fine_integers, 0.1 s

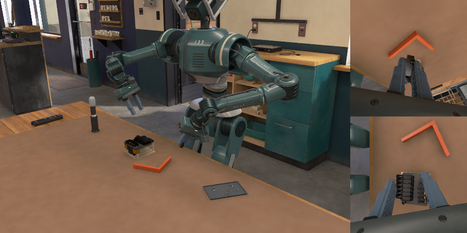R 413 -42 240, -24 35 -90, 95 26 -15, 42. L 383 241 158, 15 -57 -81, 84 -36 40, 10. Base. Camera 1211 1233 722, -59 -74 -33, -77 63 -3
41299,-4213,23957,-16762,-21325,-1788,4211,38330,24073,15780,21781,12825,-2277,1043,0,0,0

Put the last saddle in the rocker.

41254,-3056,25526,-16138,-21134,-1996,4211,38658,19257,17405,21679,10864,-1917,12,10,2,0
